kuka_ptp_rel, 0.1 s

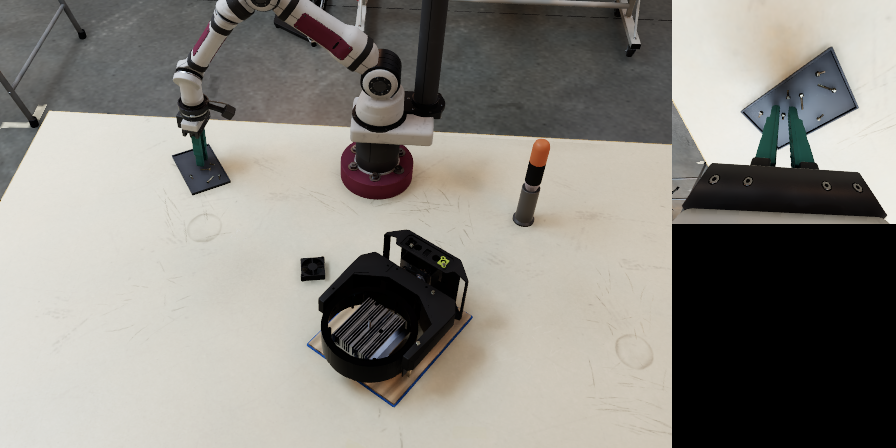R joints 90 46 101 -10 37 -1, -3 -420 17, 0 -2 -100, 99 -15 0, 12. Camera 1338 30 1267, -68 -6 -73, -9 100 0

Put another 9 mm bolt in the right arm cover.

GRIP(0.1)
